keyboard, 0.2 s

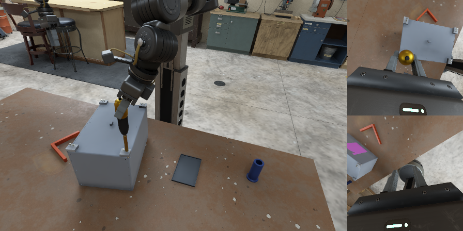R -567 320 1007, 13 97 -20, -73 23 64, 39. L -126 318 459, -46 89 6, 14 1 99, 34. Base. Camera 678, 3 58 81, 100 -5 0

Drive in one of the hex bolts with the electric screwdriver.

L> d1 s1 x34
